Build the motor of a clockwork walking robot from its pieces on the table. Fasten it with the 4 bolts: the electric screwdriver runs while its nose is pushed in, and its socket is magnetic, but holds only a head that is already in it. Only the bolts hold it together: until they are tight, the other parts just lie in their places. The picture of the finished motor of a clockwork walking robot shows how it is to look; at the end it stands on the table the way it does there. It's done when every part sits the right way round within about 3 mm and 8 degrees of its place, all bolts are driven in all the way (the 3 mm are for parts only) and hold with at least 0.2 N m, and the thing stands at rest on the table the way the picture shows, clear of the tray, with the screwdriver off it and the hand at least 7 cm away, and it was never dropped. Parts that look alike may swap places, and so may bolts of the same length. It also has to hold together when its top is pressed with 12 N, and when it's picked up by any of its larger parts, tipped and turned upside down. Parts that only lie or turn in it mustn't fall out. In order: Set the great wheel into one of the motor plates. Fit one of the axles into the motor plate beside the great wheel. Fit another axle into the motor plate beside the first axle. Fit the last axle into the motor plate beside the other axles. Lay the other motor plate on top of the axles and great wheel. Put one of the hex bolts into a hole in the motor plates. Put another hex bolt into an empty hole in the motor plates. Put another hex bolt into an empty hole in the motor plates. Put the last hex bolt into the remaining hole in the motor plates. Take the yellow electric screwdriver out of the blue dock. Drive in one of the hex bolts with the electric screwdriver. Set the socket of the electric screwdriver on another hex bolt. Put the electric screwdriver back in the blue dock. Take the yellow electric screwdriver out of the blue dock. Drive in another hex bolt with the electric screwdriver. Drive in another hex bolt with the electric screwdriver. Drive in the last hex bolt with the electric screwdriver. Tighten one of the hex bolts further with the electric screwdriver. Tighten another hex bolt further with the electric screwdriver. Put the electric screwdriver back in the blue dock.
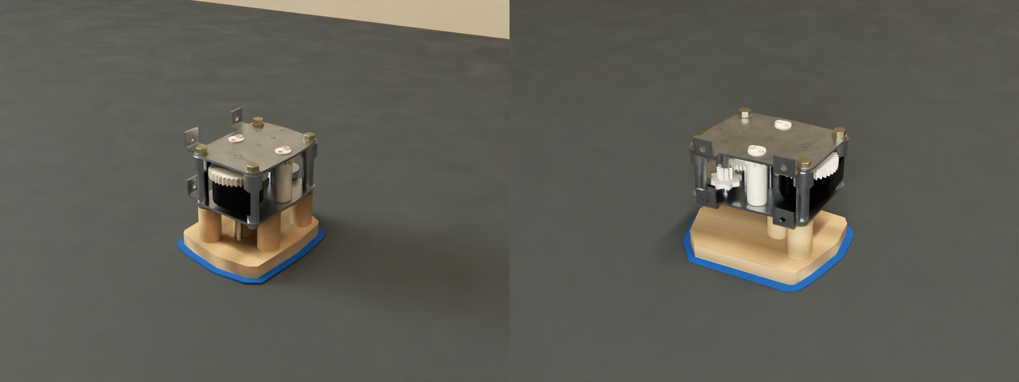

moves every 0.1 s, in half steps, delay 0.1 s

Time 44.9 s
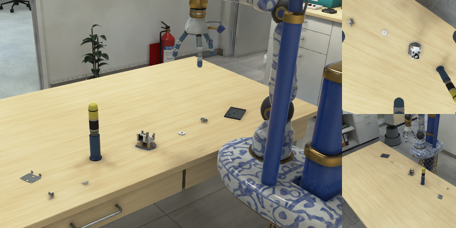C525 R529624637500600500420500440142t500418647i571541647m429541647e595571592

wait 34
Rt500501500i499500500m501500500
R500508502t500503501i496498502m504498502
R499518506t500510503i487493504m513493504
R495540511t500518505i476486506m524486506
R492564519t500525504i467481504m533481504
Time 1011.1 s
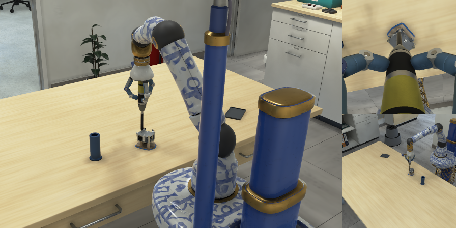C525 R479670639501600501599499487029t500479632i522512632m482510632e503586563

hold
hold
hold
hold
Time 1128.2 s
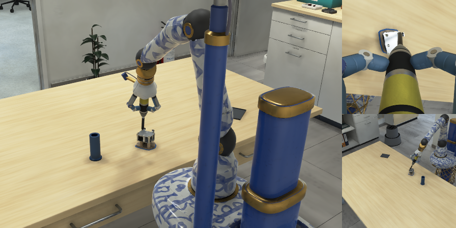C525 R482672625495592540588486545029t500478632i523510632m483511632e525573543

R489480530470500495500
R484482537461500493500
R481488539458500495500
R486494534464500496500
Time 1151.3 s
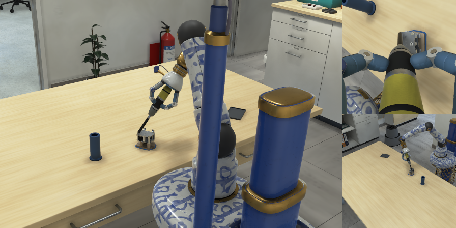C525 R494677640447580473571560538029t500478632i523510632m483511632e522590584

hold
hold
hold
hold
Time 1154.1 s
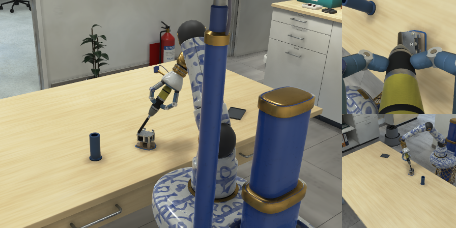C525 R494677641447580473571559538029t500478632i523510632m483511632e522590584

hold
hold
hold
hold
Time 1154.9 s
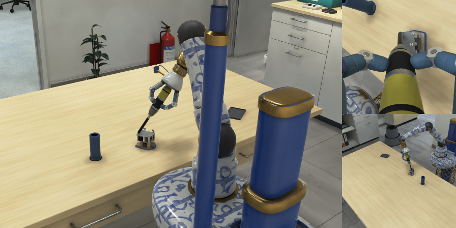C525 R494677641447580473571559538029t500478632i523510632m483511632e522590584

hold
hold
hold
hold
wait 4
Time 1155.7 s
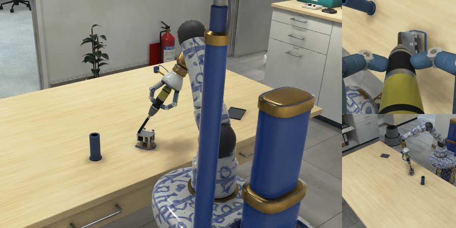C525 R494677640447580473571559538029t500478632i523510632m483511632e522590584

hold
hold
hold
hold
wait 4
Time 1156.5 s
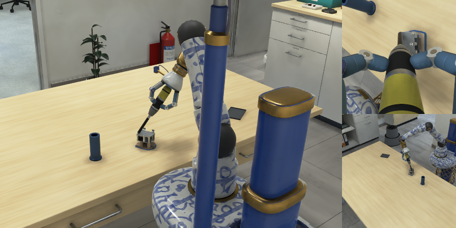C525 R494677641447580473571559538029t500478632i523510632m483511632e522590584

R498496498502500498500
R493492496503500495500
R487488493506500489500
R483486492510500484500
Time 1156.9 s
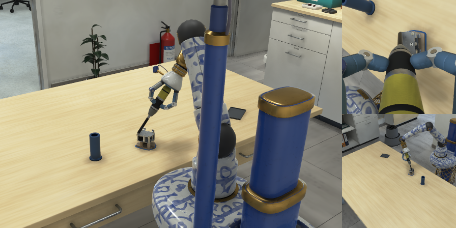C525 R493676640448582474572558539029t500478632i523510632m483511632e521590583

R478482487511500480500
R474482486511500476500
R469482483514500472500
R467482482514500472500
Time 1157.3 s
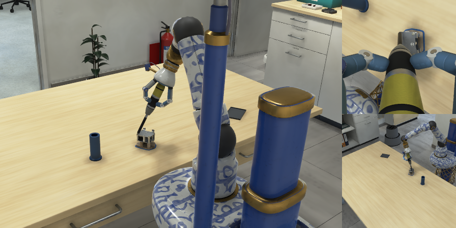C525 R489674638461590481579544543029t500478632i523510632m483511632e517585575

R463484482515500470500
R463488482514500472500
R465490482514500474500
R469492483513500476500
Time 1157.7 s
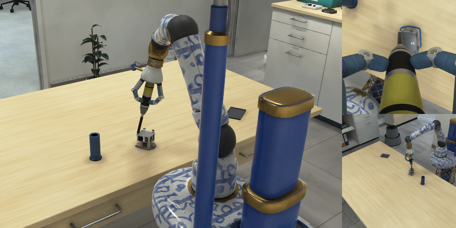C525 R482671634481598491586521546029t500478632i523510632m483511632e512582565

R474494486511500480500
R480496489508500483500
R485498493505500489500
R491498496503498495500
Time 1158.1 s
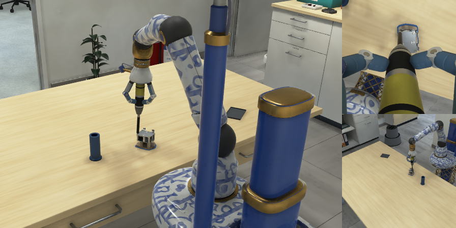C525 R477670632496600499588504547029t500478632i523510632m483511632e508582560

hold
hold
hold
hold
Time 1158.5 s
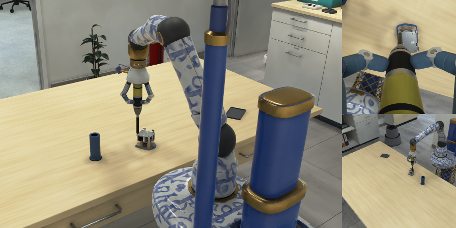C525 R476670631499600500588501548029t500478632i523510632m483511632e507582560

hold
hold
hold
hold
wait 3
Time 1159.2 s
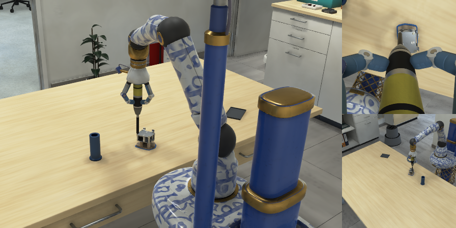C525 R476670631499600500588501548029t500478632i523510632m483511632e507582560

hold
hold
hold
hold
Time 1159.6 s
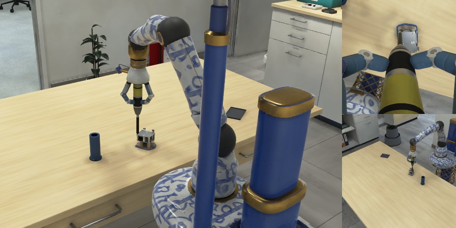C525 R476670631499600500588501548029t500478632i523510632m483511632e507582560

hold
hold
hold
hold
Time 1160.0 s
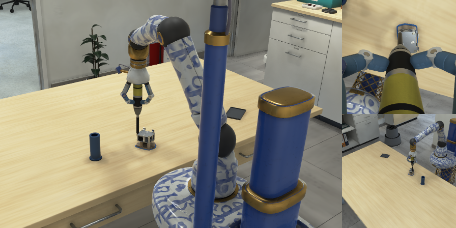C525 R476670631499600500588501548029t500478632i523510632m483511632e507582560

hold
hold
hold
hold
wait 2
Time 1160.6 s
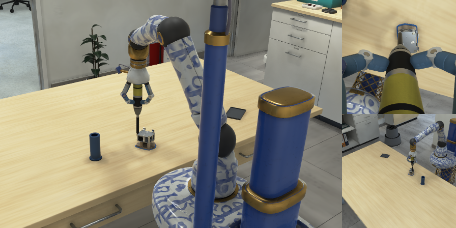C525 R476670631499600500588501548029t500478632i523510632m483511632e507582560

hold
hold
Rt500516488
hold
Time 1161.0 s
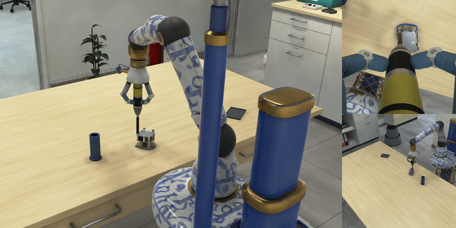C525 R476670631499600500588501548029t500478632i523510632m483511632e507582560

R500500498
R500504498
R500506500
R500506500
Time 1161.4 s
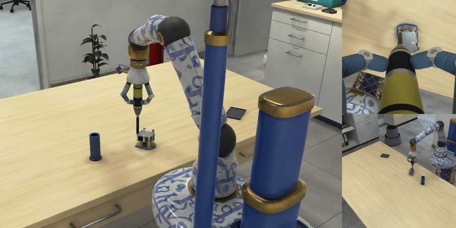C525 R476670631499600501588501548029t500478632i523510632m483511632e507582559

R500506500
R500506500
R500506500
R502506500
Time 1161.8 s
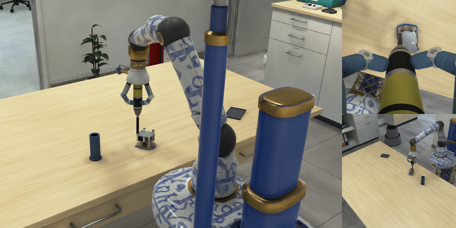C525 R476671631499600501588501548029t500478632i523510632m483511631e507583560

hold
hold
hold
hold
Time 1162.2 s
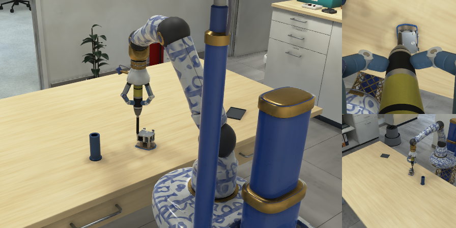C525 R476671631498600500588501548029t500478632i523510632m483511631e507583560

hold
R500504500
R500502500
R500498500
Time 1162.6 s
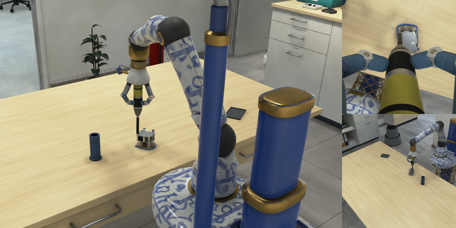C525 R476671631498600500588501548029t500478632i523510632m483511631e507583560

R500496500
R500496500
Rm517488486
hold
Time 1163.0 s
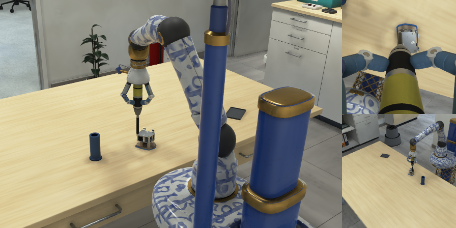C525 R476671631499600500588501548029t500478632i523510632m483511632e507582560

hold
hold
hold
hold
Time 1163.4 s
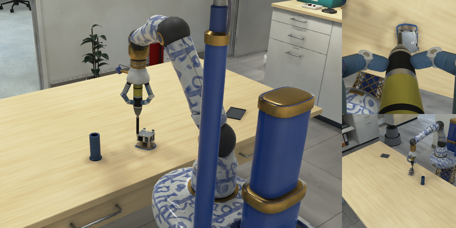C525 R476671631499600500588501548029t500478632i523510632m483511632e507582560

hold
hold
hold
hold
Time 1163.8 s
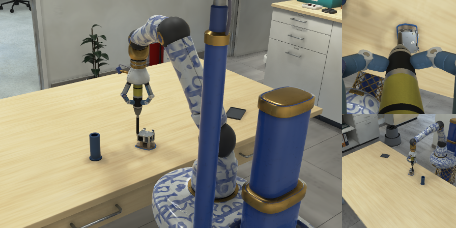C525 R476671631499600500588501548029t500478632i523510632m483511632e507582560

hold
hold
hold
hold
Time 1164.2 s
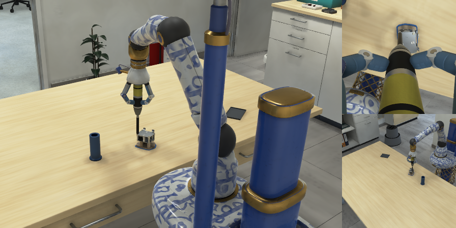C525 R476671631499600500588501548029t500478632i523510632m483511632e507582560

hold
hold
hold
hold
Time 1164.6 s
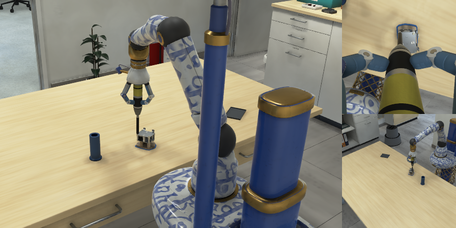C525 R476671631499600500588501548029t500478632i523510632m483511632e507582560

hold
hold
hold
Ri480488486
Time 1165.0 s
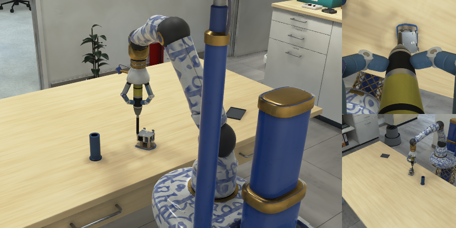C525 R476671631499600500588501548029t500478632i523510632m483511632e507582560

hold
hold
hold
R500498500
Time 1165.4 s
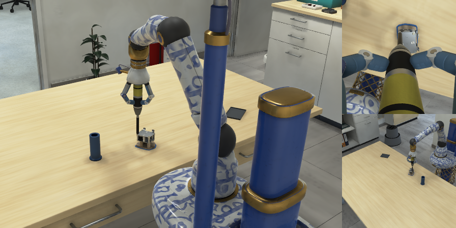C525 R476671631499600500588501548029t500478632i523510632m483511632e507582560

R500506500
R500512500
R500512498
Rt500516489
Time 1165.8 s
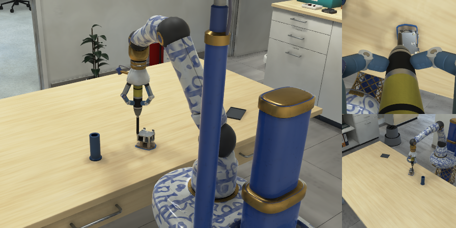C525 R476671631498600500588501548029t500478632i523510632m483511631e506583560

R500508500
hold
hold
R500508500
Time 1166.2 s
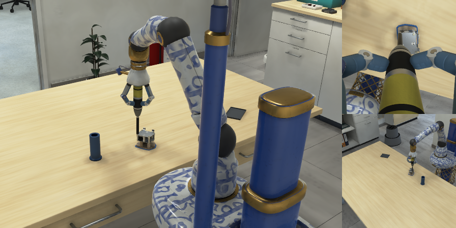C525 R476672631498600501588501548029t500478632i523510632m483511631e506583560

R500516500
R500522500
R500522500t500515491i479491486m518488485
Rm518489486
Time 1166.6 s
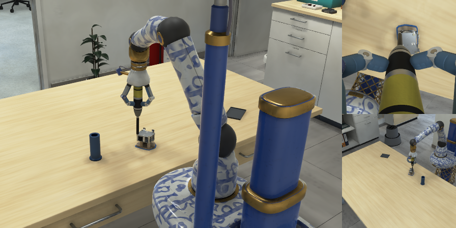C525 R476672631498600501588501548029t500478631i523510631m483511631e506583560

R500522500498500498500
hold
hold
hold
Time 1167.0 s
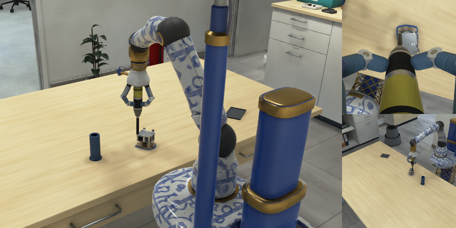C525 R476672631498600501588501548029t500478631i523511631m483511630e506583560

hold
hold
hold
hold
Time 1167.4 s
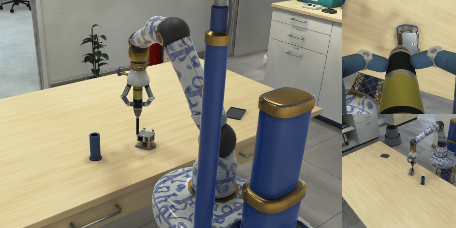C525 R476672631498600501587501549029t500478631i524510631m484512630e506583560

hold
hold
hold
hold
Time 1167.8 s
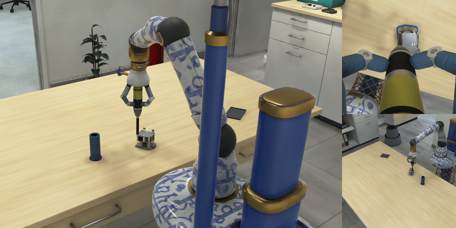C525 R476672631498600501588501548029t500478631i523510631m483512630e506583560

hold
hold
hold
hold
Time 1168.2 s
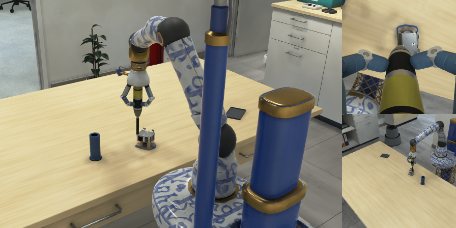C525 R476672631498600501588501548029t500478631i523510631m483512630e506583560

hold
hold
hold
hold
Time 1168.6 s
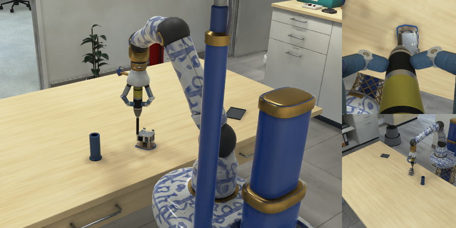C525 R476672631498600501588501548029t500478631i523510631m483512630e506583560

hold
hold
hold
hold
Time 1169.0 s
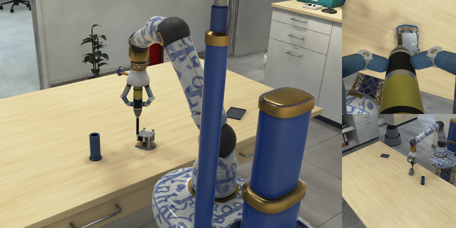C525 R476672631498600501588501548029t500478631i523510631m483512630e506583560

hold
hold
hold
hold
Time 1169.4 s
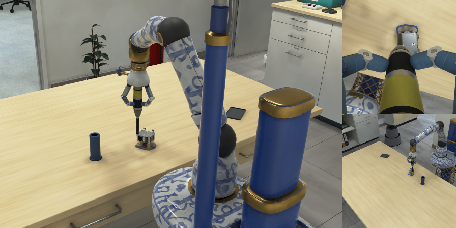C525 R476672631498600501588501548029t500478631i523510631m483512630e506583560

hold
hold
hold
hold
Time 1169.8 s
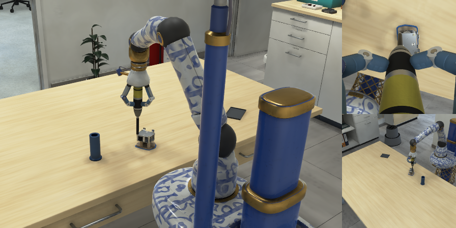C525 R476672631498600501588501548029t500478631i523510631m483512630e506583560

hold
hold
hold
R500516500
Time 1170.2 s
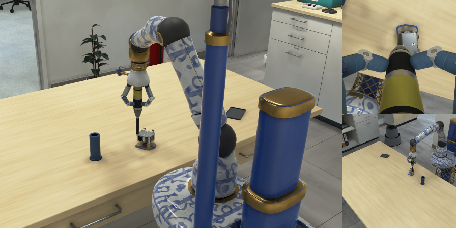C525 R476672631498600501588501548029t500478631i523510631m483512630e506583560

R500508500
R500500502499502496500
R500496500
R504496501498500500500
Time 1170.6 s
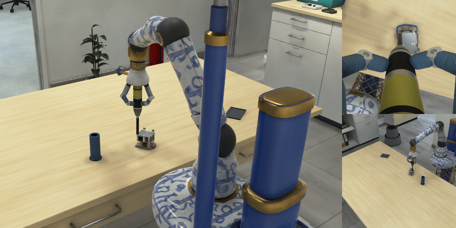C525 R475672631499600501588500548029t500478631i523510631m483511631e506583560

R512498503499500506500m518488486
R518500502497500512500
R526500502498500518500
R530502503497500522500
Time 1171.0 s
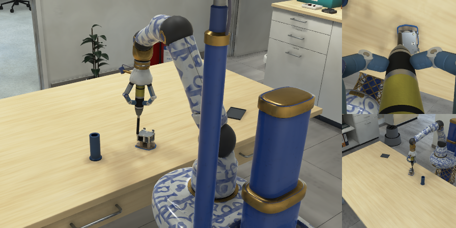C525 R478671631492600499588507548029t500478632i523510631m483511631e509582560

R530502503495500521500
R528504504495500521500
R528504504495500521500
R526506504496500520500
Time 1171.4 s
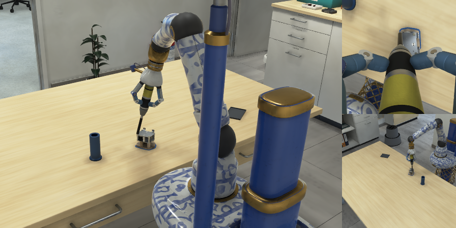C525 R483672632475597497585523547029t500478632i523510631m483511631e516579561

R522506503496500518500i479490486m519488485
R520506502497500516500
R518506502499500512500
R514504501500500510500
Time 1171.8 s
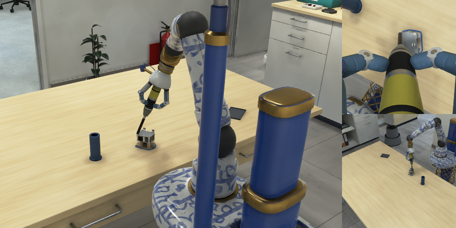C525 R488673633463593495581535547029t500478632i523510631m483511631e520579564

R510502500498500508500
R508500502
hold
R502496500
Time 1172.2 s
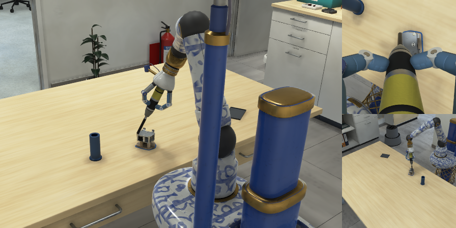C525 R489674633458591495579539547029t500478632i523511631m483511631e522579565

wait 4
Ri480489486
hold
hold
hold
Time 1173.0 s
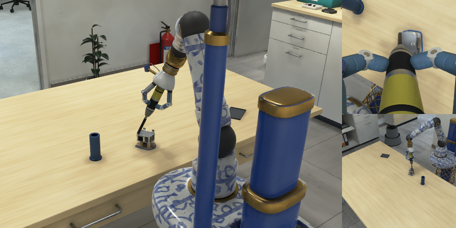C525 R489674633459591494579539547029t500478632i523510631m483511631e522579565

hold
hold
Rm519489484
hold
hold
hold
hold
hold
hold
Rm520489485
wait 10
R502490498
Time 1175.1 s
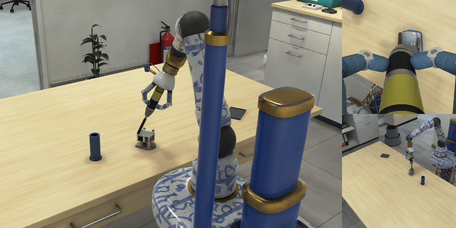C525 R489674633459591494579539547029t500478632i523510631m483512631e522579565

R502480500i480488487m520489484
R502480500506488499500
R500486500513472499500
R500490500517460496500
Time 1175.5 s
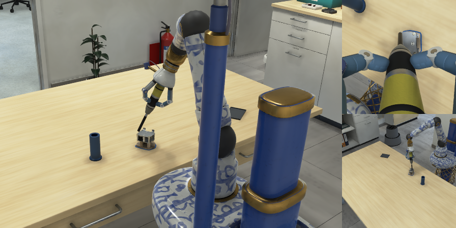C525 R490671633459591495576537553029t500478632i523510631m484512631e523578564

R500492500522450493500
R498492500524444493500
R498494500522442493500t500515490
R500494500520442492500
